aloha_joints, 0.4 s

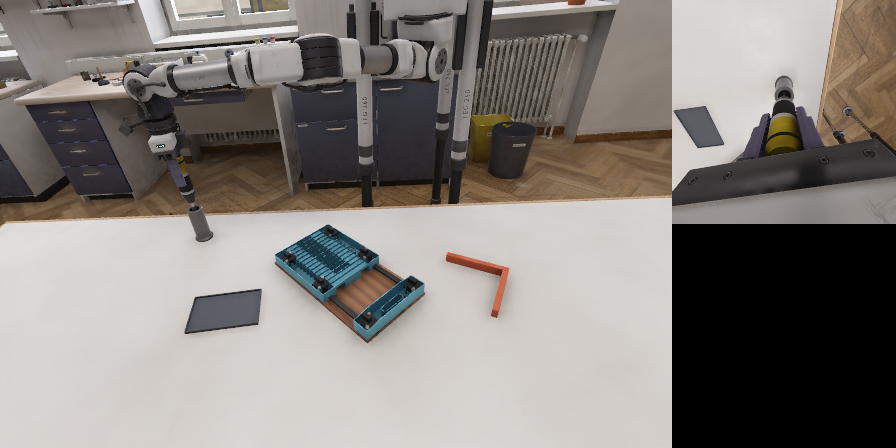R joints 39 102 103 56 72 86 -17, 509 -607 185, -1 1 -100, -97 -23 1, 33. Torso joints 636. Base. Camera 1264 -155 573, -81 -9 -58, -5 100 -8
[0.674, 1.781, 1.800, 0.985, 1.263, 1.507, -0.288, 0.30, 0.636, 0.000, 0.000, 0.000]

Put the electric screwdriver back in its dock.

[0.670, 1.746, 1.818, 1.001, 1.283, 1.469, -0.296, 0.00, 0.636, 0.000, 0.000, 0.000]
